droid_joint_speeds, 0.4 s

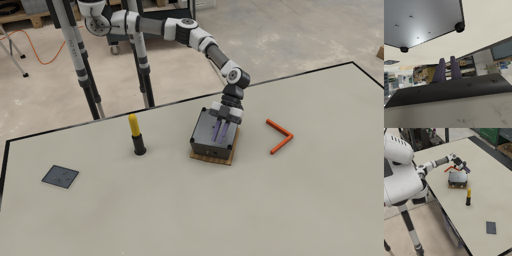R joints -74 82 88 66 54 61 65, 849 294 149, 55 -54 -63, 70 71 0, 13. Torso joints 638. Base. Camera 1526 21 954, -67 18 -72, 30 95 -4

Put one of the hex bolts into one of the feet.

[0.15, 0.20, 0.17, 0.44, 0.19, 0.01, -0.30, 0.88, -0.002, 0.000, 0.000, 0.000]
